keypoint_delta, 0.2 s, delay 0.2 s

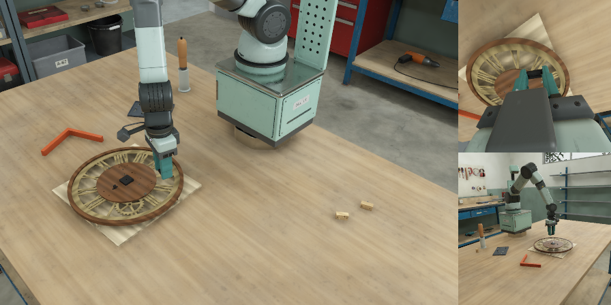R -159 708 830, 0 100 0, 50 0 -86, 31. Camera 791, 1 62 79, 100 -2 0

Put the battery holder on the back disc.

R430513530511500470488499531
